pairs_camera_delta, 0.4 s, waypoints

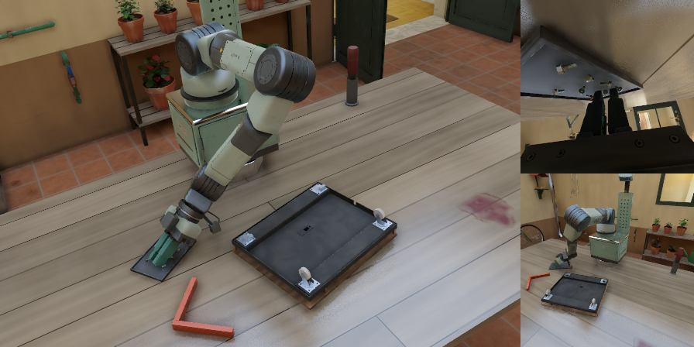R -246 205 1205, -56 82 4, 58 43 -69, 10. Camera 869, -9 -81 -58

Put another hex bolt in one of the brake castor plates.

position x=+0 y=+0 z=+0 grip=-10
